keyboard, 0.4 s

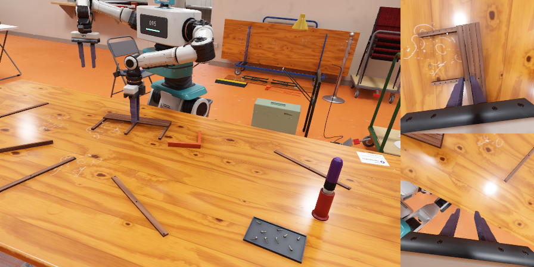R -564 392 1533, 0 100 1, -100 0 0, 44. L -259 542 1215, 0 100 0, 17 0 99, 21. Base. Camera 570, 3 44 90, 100 -7 0

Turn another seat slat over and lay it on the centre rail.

L> d1 r29 w1 z23
